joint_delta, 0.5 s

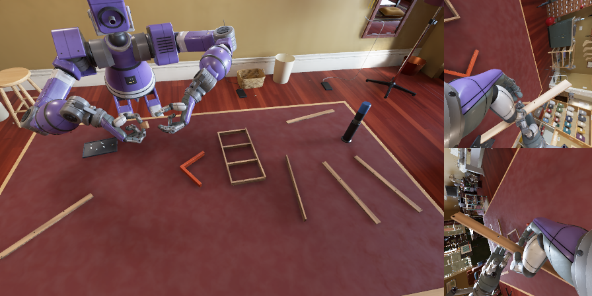R joints 88 39 -42 108 81 -55 123, 569 6 266, 3 100 5, 65 1 -76, 7, tips 18 31 107, 18 62 108, 6 45 63, -10 43 56. L joints -38 125 68 102 143 -24 86, 588 59 286, 4 -100 5, -65 1 76, 27, tips 15 -25 124, 24 -68 125, 7 -68 125, -10 -40 66. Torso joints 324. Base. Camera 1217 9 789, -62 28 -73, 39 92 2

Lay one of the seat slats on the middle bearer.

R500500500500500500500493t500509495i502489495m500500500r500500500 L518531475514488546538501t500499500i500500500m500500500r500500500
